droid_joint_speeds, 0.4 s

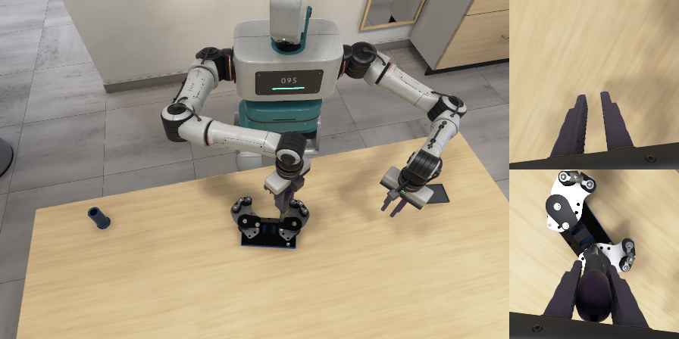R joints 102 15 -88 85 -79 96 29, 468 -30 230, 1 0 -100, -65 76 0, 35. L joints 72 55 -62 99 81 -104 -4, 473 309 149, 0 0 -100, -71 -71 0, 20. Torso joints 323. Base. Camera 926 -127 1114, -54 1 -84, 4 100 -1

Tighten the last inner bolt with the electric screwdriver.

[-0.01, 0.00, 0.00, 0.02, -0.01, -0.01, 0.01, 0.81, 0.00, 0.00, 0.00, 0.00, 0.00, 0.00, 0.00, 0.84, 0.000, 0.000, 0.000, 0.000]
